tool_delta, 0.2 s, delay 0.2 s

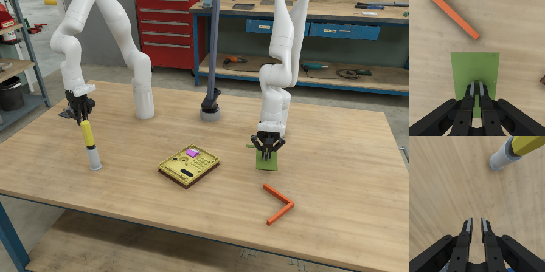R -510 663 1123, -2 100 -3, -58 -3 -81, 16. L 228 721 958, 0 100 -4, -99 1 15, 6. Camera 812, -1 55 83, 100 1 0

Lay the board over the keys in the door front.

R500500500500500500500 L511596492499500522494
